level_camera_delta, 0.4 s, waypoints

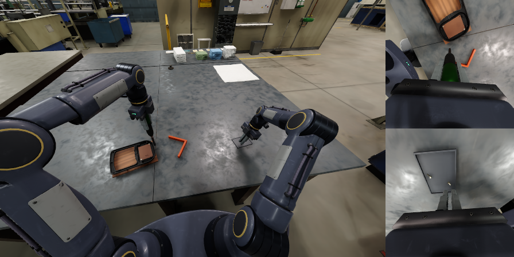R 310 645 505, -33 94 -11, 33 0 -95, 8. L -203 404 415, 0 100 0, 15 0 99, 30. Base. Head -9 46. Camera 685, 0 72 69, 100 0 0

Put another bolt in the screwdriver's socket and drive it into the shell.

R501514499501500499501 L500499500500500500470 B500500500
